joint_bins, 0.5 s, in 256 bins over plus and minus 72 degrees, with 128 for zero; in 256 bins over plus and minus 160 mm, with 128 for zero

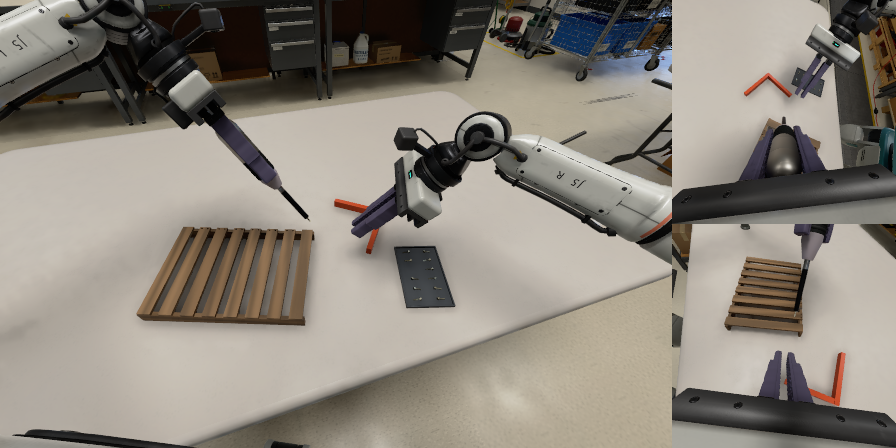R joints 73 31 -74 88 -83 66 -40, 505 2 107, 0 60 -80, 100 1 1, 10. L joints 92 49 -78 85 -65 84 -14, 517 176 221, 0 -52 -86, -78 -54 33, 36. Torso joints 302. Base. Head 6 48. Camera 149 9 510, 66 7 -74, 11 -99 0

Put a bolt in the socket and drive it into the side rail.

143 134 108 142 112 153 140 20 142 131 113 120 114 144 165 1 126 128 128 128 128 128
